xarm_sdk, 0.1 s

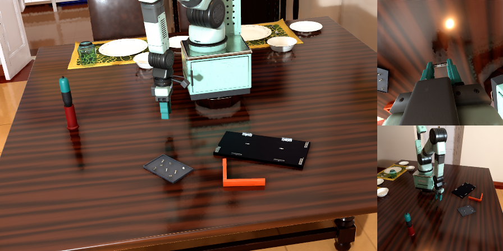R 202 -233 67, 0 0 -100, -96 28 0, 35. Camera 1885 -324 947, -87 9 -49, 14 99 -6
arm.set_servo_cartesian([202.3, -233.4, 66.6, -179.8, -0.2, -106.3])
arm.set_gripper_position(317)

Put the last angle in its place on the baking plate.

arm.set_servo_cartesian([237.0, -194.1, 66.4, -180.0, 0.1, -109.0])
arm.set_gripper_position(244)
